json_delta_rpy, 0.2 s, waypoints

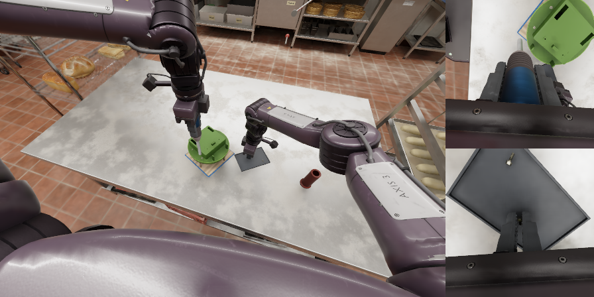R 570 -39 16, -1 0 -100, -97 23 1, 6. L 440 150 320, 0 0 -100, 100 1 0, 34. Base. Head 10 55. Camera 128 14 689, 56 10 -82, 17 -98 0

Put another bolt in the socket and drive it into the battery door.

{"right": {"position": {"x": -0.2, "y": 0.1, "z": 0.5}, "grip": 0.19}, "left": {"position": {"x": -0.2, "y": 0.1, "z": 1.0}, "rotation": {"roll": 0.2, "pitch": -0.1, "yaw": 0.0}, "grip": 0.00}, "head": {"pan": -0.1, "tilt": 0.0}}
